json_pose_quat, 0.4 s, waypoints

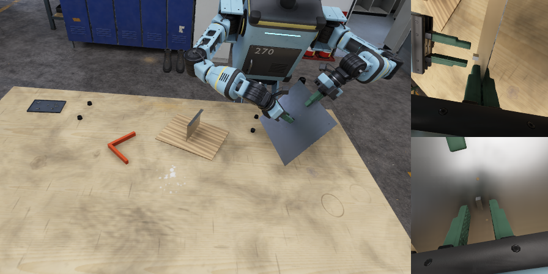R 542 -11 188, -14 81 -56, 98 18 1, 30. L 519 65 244, 10 -56 -82, -14 81 -57, 1. Base. Camera 1443 -430 837, -75 8 -65, 2 100 10
{"right": {"position": [0.542, -0.011, 0.188], "rotation": [0.354, -0.565, -0.681, -0.304], "gripper": 0.030}, "left": {"position": [0.519, 0.065, 0.244], "rotation": [0.025, -0.082, 0.952, -0.295], "gripper": 0.001}, "base": [0.000, 0.000, 0.000]}

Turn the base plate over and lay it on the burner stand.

{"right": {"position": [0.538, 0.005, 0.178], "rotation": [0.355, -0.567, -0.679, -0.300]}, "left": {"position": [0.519, 0.065, 0.245], "rotation": [0.026, -0.082, 0.950, -0.299], "gripper": 0.000}}
